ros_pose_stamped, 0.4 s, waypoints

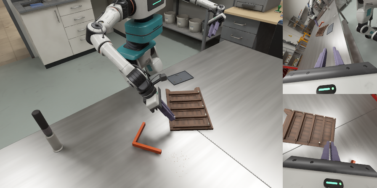R 540 -550 70, 48 26 -84, 53 -84 4, 6. L 439 282 124, 10 -91 -41, -77 19 -61, 27. Base. Camera 798 -1084 703, -48 61 -64, 82 56 -8
right_pose: {position: {x: 0.5399, y: -0.5502, z: 0.0698}, orientation: {x: -0.920, y: -0.272, z: -0.277, w: 0.058}}
right_gripper: {position: 0.0060}
left_pose: {position: {x: 0.4389, y: 0.2818, z: 0.1238}, orientation: {x: 0.384, y: -0.745, z: 0.510, w: 0.193}}
left_gripper: {position: 0.0269}
base: {forward: 0.0000, left: 0.0000, turn_left: 0.000}

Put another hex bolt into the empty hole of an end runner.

right_pose: {position: {x: 0.5454, y: -0.5611, z: 0.0457}, orientation: {x: -0.915, y: -0.258, z: -0.305, w: 0.066}}
right_gripper: {position: 0.0000}
left_pose: {position: {x: 0.4391, y: 0.2818, z: 0.1237}, orientation: {x: 0.389, y: -0.744, z: 0.507, w: 0.195}}
